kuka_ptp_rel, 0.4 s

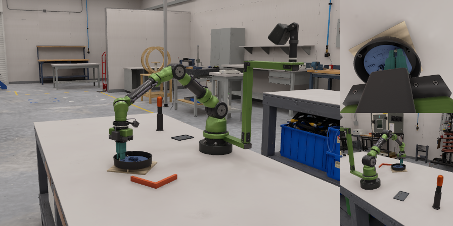R joints -7 46 3 76 -19 66 -46, 521 81 57, 3 3 -100, 59 -81 -1, 6. Camera 932 1552 513, -39 -90 -17, -92 40 0

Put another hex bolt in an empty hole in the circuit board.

PTP_REL {A1 -0.05, A2 0.53, A3 0.05, A4 0.31, A5 0.26, A6 -1.03, A7 0.44}
GRIP(0.1)
